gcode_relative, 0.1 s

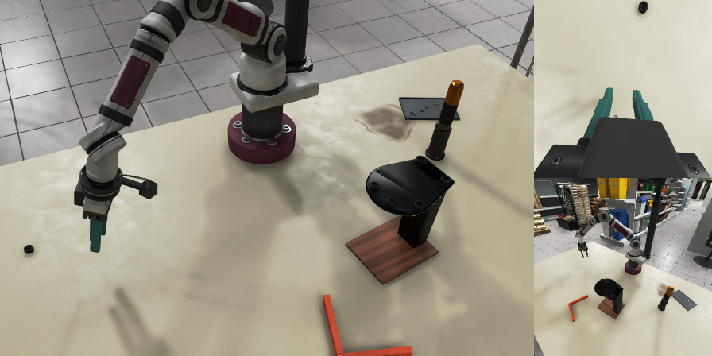R 224 -444 86, -10 -20 -97, -89 46 0, 30. Camera 937 -445 871, -65 32 -69, 42 91 2

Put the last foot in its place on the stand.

G91 G1 X-12.9 Y-18.4 Z-4.7 A-2.1 B1.5 C-0.1 S29.9
